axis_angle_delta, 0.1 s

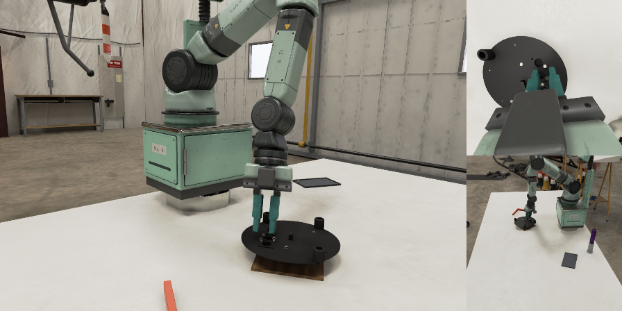R 366 -99 824, 16 -24 -96, -81 -58 1, 21. Camera 806 -572 1091, -74 65 -19, 66 75 2

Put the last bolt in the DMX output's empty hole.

position: 0.5 1.9 1.2; rotation: -0.15 0.42 0.90 5.0; gripper: 2.1
